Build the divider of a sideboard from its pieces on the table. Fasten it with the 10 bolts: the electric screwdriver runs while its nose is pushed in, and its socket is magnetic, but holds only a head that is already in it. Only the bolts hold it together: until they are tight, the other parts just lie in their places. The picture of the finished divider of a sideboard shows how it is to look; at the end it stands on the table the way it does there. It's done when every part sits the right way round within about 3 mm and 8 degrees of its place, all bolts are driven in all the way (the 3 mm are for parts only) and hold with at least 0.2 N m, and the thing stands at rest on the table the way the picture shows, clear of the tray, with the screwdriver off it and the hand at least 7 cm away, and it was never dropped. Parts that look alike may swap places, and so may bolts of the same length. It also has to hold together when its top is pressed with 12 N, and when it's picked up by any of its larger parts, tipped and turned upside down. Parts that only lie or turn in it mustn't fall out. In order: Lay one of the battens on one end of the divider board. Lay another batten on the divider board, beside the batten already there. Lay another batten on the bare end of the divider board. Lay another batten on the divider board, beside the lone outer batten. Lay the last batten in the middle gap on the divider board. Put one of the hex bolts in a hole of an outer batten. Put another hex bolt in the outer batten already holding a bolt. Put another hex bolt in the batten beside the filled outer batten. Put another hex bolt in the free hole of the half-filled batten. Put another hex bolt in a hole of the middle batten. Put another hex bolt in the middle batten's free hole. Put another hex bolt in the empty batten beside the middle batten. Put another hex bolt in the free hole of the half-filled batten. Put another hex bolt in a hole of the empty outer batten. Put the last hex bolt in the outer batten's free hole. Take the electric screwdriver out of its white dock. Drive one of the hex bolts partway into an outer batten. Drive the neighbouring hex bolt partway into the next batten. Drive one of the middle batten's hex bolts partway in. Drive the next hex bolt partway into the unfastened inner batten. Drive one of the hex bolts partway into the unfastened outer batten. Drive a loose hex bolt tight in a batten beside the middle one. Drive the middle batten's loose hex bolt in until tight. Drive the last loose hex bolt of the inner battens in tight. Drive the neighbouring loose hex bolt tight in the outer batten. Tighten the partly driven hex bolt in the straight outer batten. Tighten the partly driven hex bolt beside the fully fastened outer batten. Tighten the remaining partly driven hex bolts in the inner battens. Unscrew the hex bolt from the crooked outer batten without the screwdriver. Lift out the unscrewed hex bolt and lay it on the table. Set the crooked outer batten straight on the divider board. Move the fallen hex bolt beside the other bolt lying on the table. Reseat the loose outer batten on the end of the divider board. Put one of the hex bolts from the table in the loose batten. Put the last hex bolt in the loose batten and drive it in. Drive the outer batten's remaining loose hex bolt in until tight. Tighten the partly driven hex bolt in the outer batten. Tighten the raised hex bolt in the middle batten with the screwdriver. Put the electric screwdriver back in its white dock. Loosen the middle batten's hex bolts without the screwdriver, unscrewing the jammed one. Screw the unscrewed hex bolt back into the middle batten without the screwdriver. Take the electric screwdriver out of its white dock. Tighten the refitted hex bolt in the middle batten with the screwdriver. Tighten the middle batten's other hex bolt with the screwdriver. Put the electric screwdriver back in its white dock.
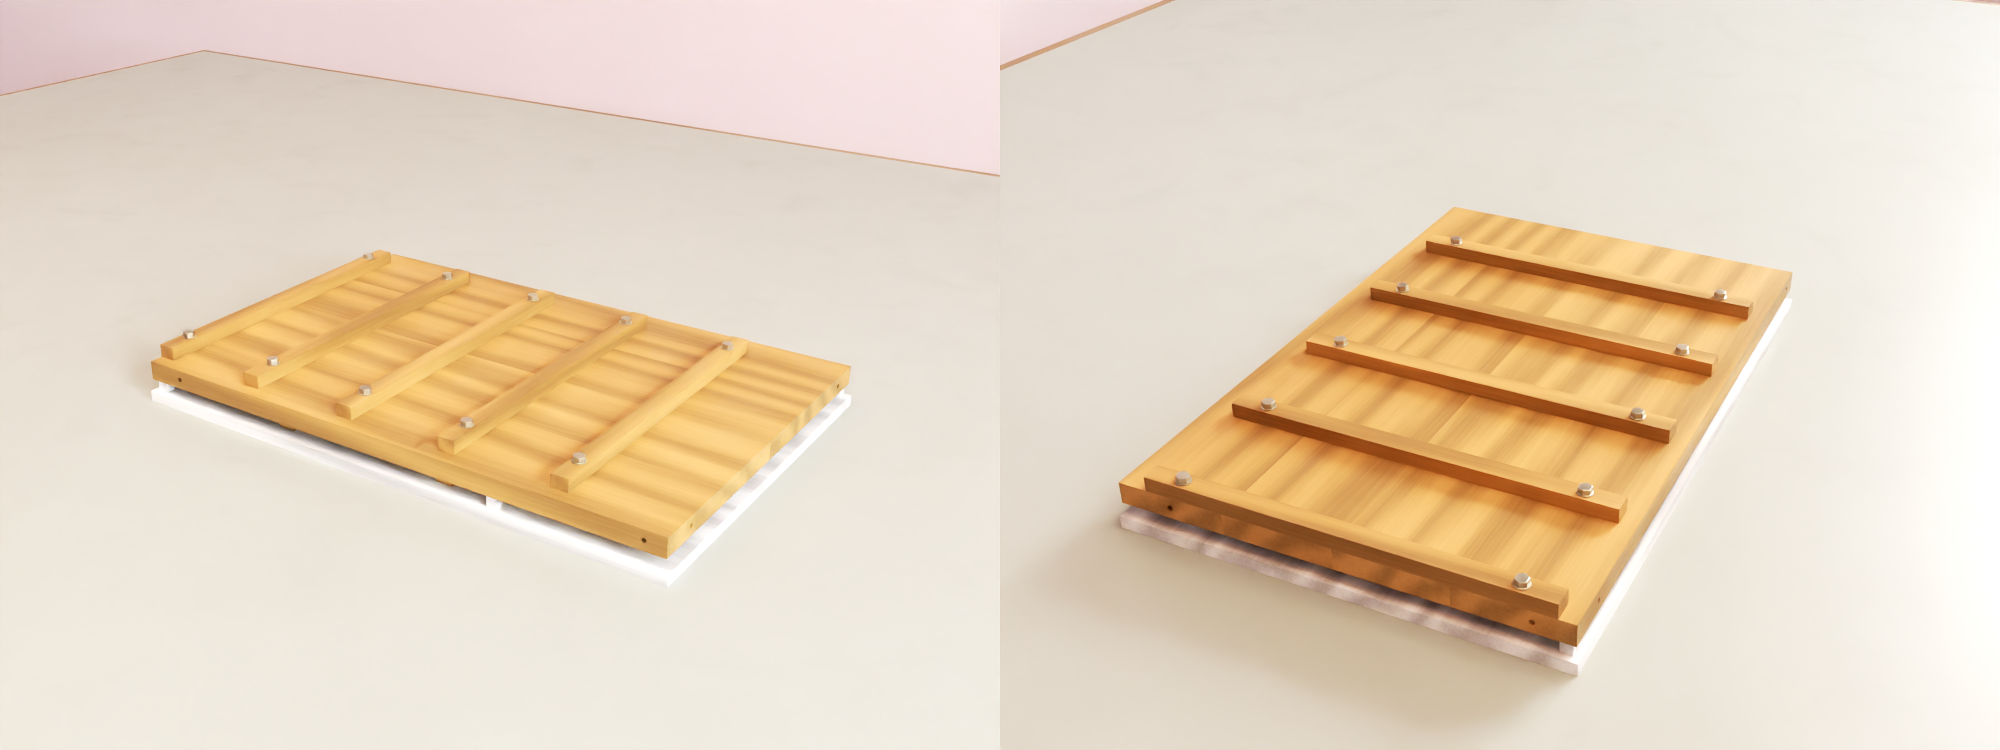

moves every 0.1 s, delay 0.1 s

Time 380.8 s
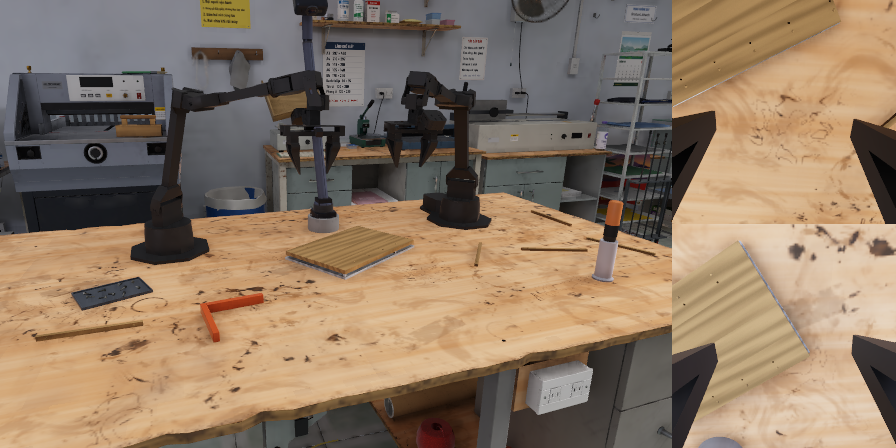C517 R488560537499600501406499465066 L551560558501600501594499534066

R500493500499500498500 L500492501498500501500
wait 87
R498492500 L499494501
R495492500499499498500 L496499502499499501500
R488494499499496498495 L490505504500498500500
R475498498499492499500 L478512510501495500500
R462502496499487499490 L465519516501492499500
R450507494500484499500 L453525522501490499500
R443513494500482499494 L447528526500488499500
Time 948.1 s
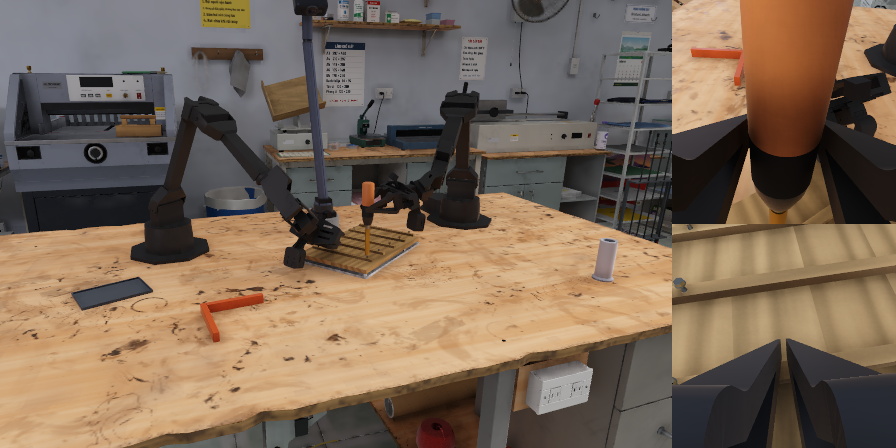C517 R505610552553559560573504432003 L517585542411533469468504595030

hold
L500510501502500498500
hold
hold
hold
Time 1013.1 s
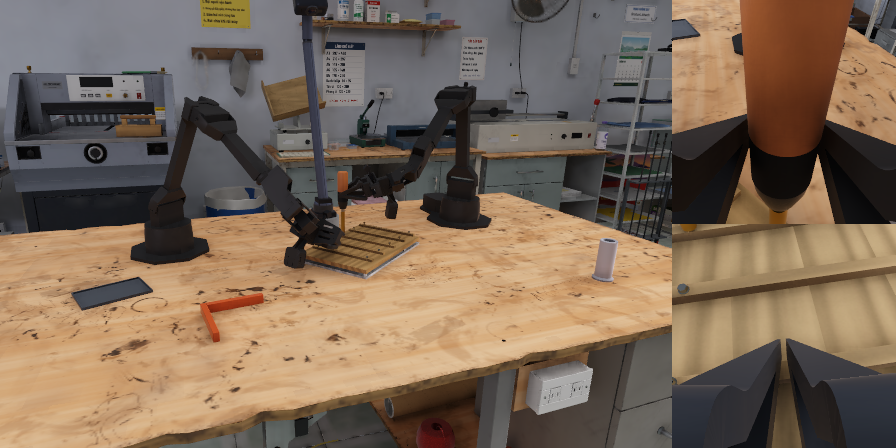C517 R505610552553560560574503432003 L504586590405533500501502600030

hold
hold
hold
L502509501
L501499500499500500500
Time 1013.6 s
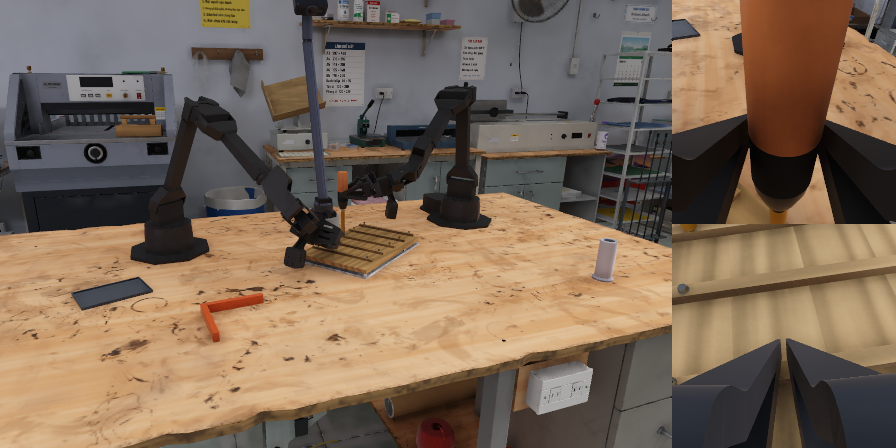C517 R505610552553560560574503432003 L504586590405533500501502600030

L499485500497500503500
L499479500497499504500
L499477501
L498473501495499503500
L497466499
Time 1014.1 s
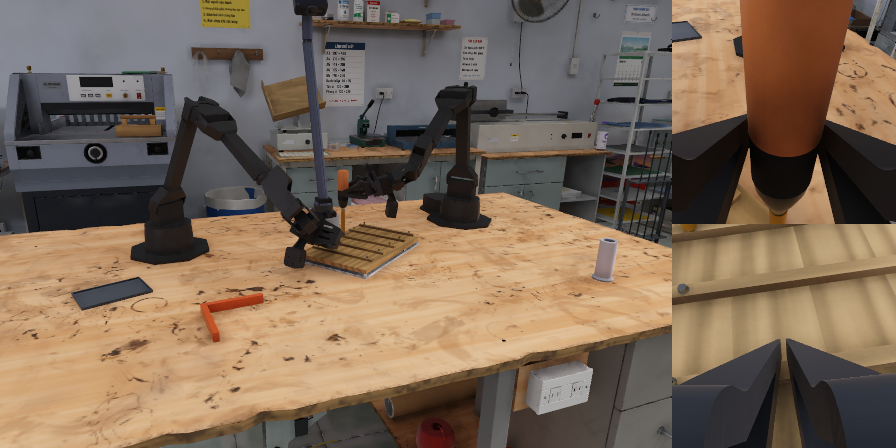C517 R505610552553560560574503432003 L504585589405532500501502600030

L500460501
L503458504497498503500
L509460513496497503500
L515463524497496503500
L519471533497497504500
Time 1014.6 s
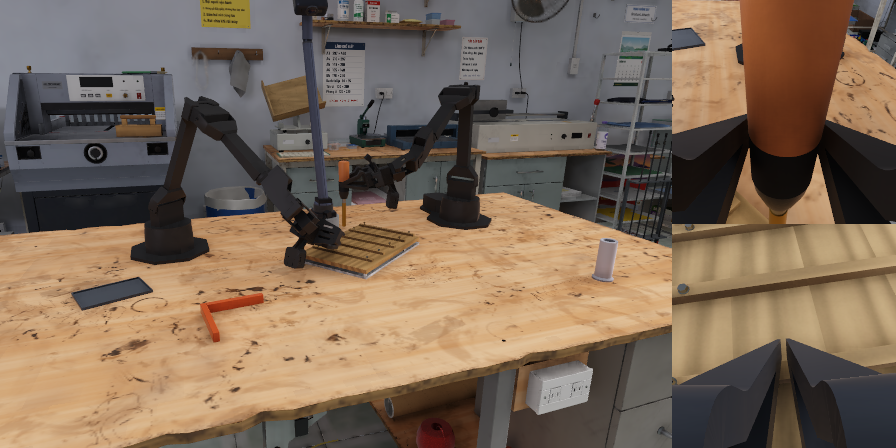C517 R505610552553560560574503432003 L505577591406533497498504600030

L519477534498497504500
L515482525
L509485515498498503500
hold
hold
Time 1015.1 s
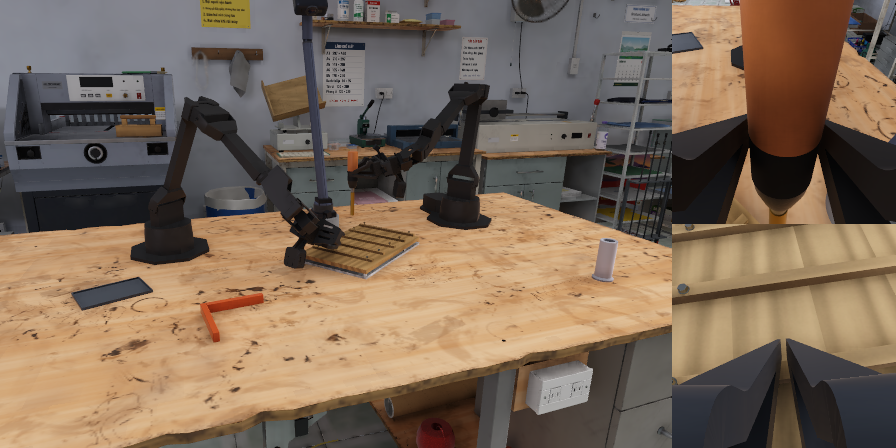C517 R505610552553560560574503432003 L511573602405532494495504600030

hold
L500487501
hold
L500487501
hold
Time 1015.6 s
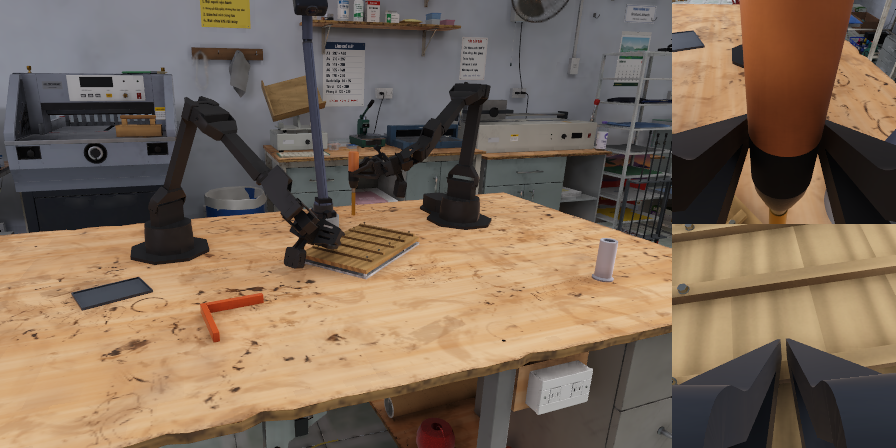C517 R505610552553560560574503432003 L512574602406532493494504600030

hold
hold
hold
hold
hold
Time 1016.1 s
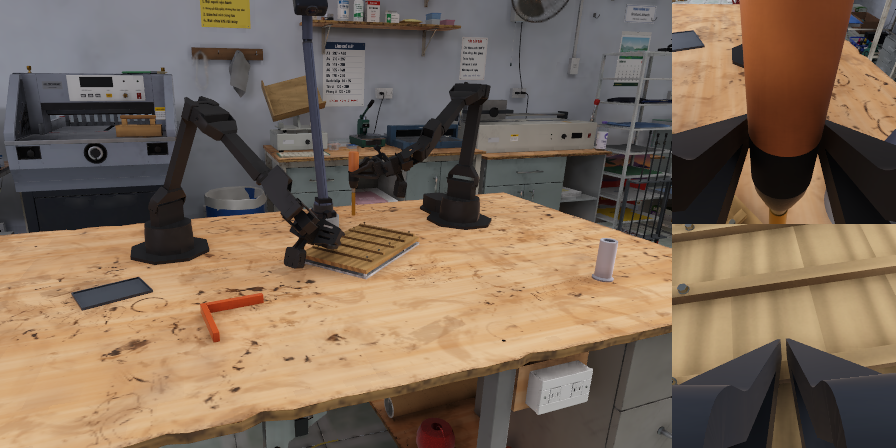C517 R505610552553560560574503432003 L512574602406532493494504600030

hold
hold
hold
hold
hold
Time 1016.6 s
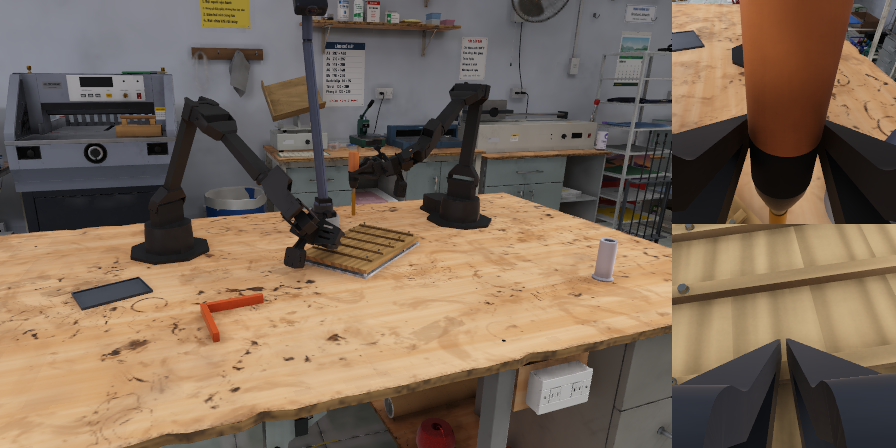C517 R505610552553560560574503432003 L512574602406532493494504600030

hold
hold
hold
hold
hold
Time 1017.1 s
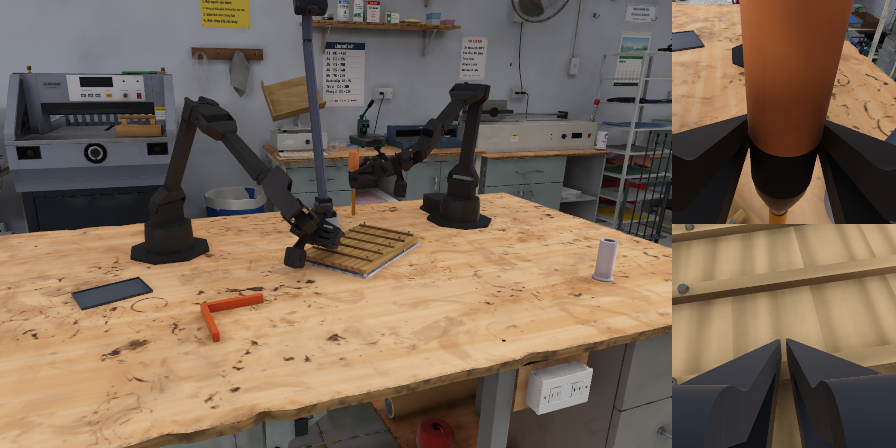C517 R505610552553560560574503432003 L512574602406532493494504600030

hold
hold
hold
hold
hold
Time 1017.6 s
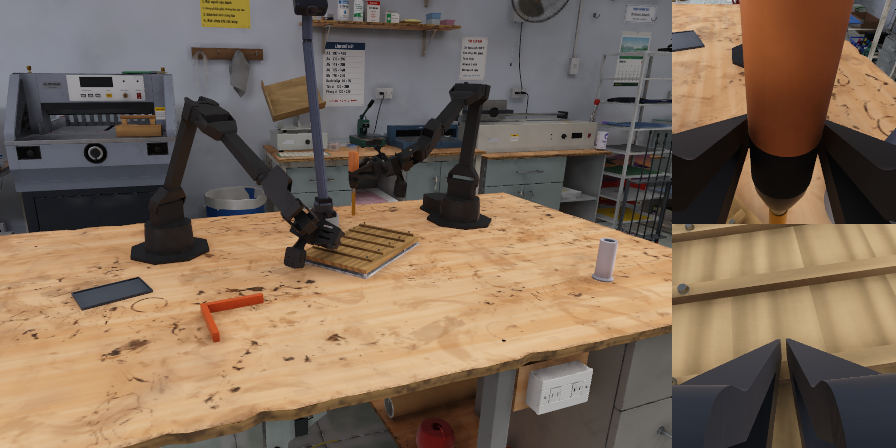C517 R505610552553560560574503432003 L512574602406532493494504600030

hold
hold
hold
hold
hold
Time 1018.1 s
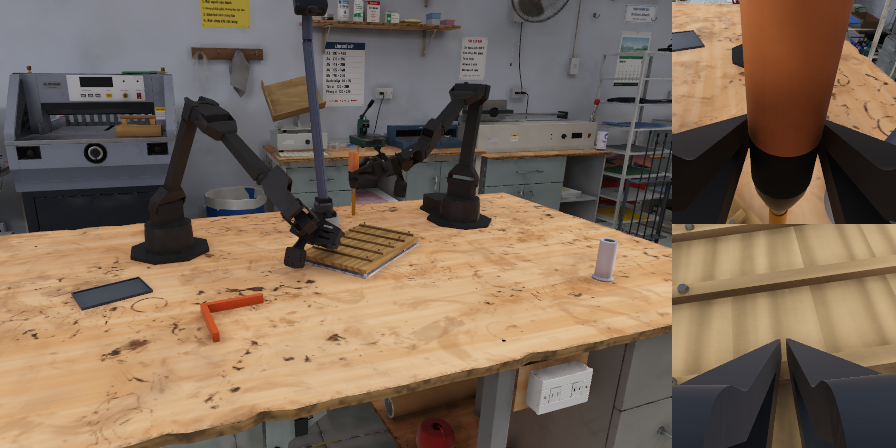C517 R505610552553560560574503432003 L512574602406532493494504600030

hold
hold
hold
hold
hold
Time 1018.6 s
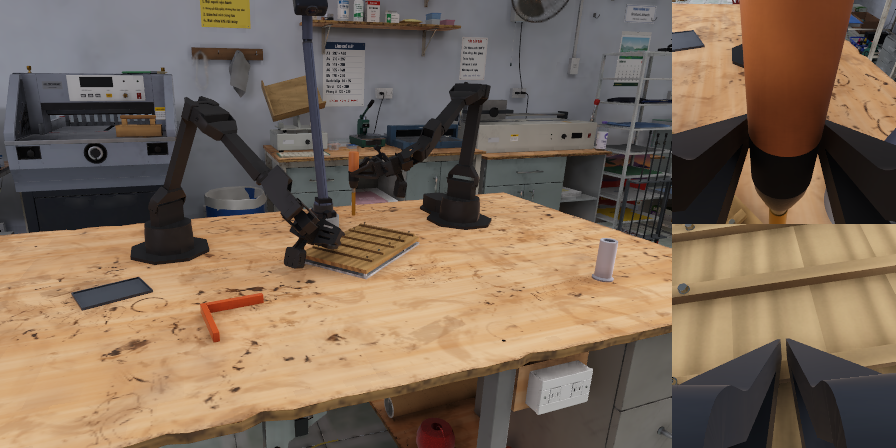C517 R505610552553560561574503432003 L512574602406532493494504600030

hold
hold
L500490500
L500498499499500502500
L500505499500501502500
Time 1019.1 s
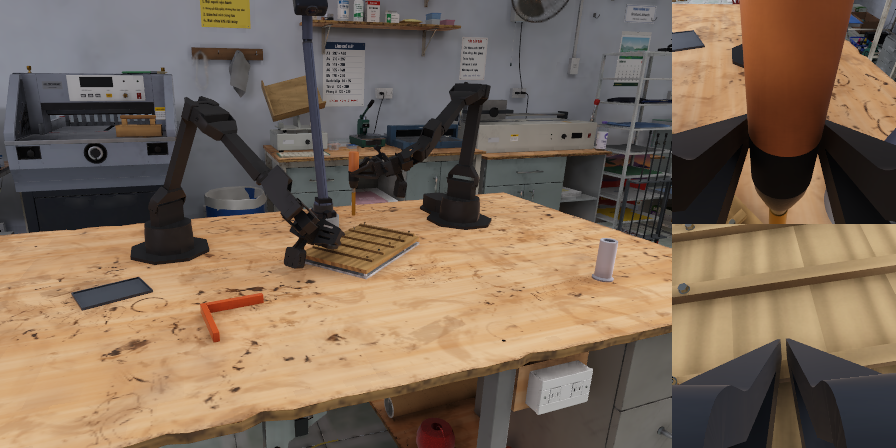C517 R505610552553560561574503432003 L512574602406532493494505600030

L501512499
L501514499501503502500
L500509499500504502500
L499503498500505502500
L499500498500505502500
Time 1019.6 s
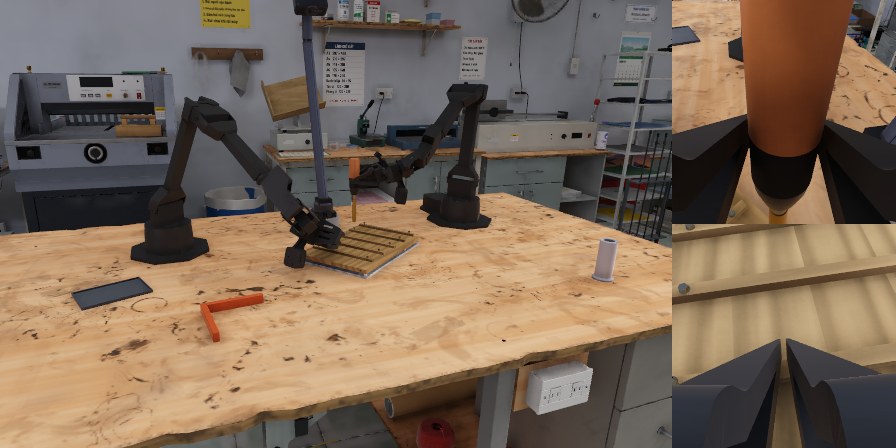C517 R505610552553560561574504432003 L512579602405532496497505600030

L498497498
L497493498499503503500
L497492498
hold
hold
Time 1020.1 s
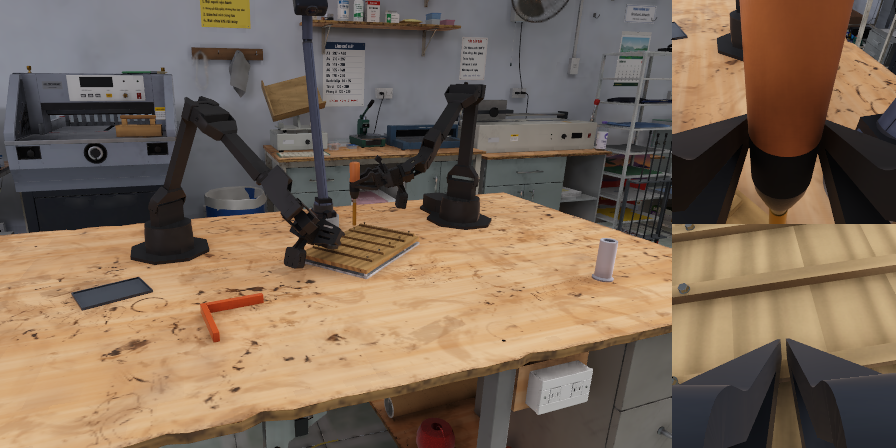C517 R505610552553560561574504432003 L513581603405532501502503600030

hold
hold
hold
L497493497498501502500
L498495497498502502500
